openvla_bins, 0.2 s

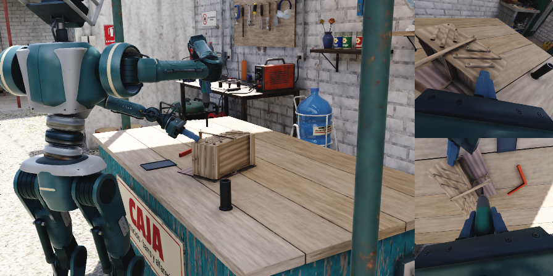R -5 -209 1883, 17 93 32, -57 -18 81, 32. L -46 0 1800, 88 47 -8, -22 25 -94, 0. Base. Camera 599, -3 -97 -24

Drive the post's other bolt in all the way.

115 126 141 128 128 128 0 128 128 128 128 128 128 0 128 128 128
